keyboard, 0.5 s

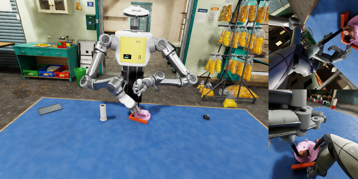R 28 573 880, 28 86 43, 68 14 -72, 43, tips 12 10 131, 16 91 132, 7 47 80, -11 44 71. L 40 433 865, -28 11 -95, 94 -15 -30, 0, tips 18 -47 133, 18 -60 134, 7 -42 81, -10 -39 76. Base. Camera 628, 2 43 90, 100 -5 0

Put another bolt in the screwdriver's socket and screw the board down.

R> x1 L> f2 s1
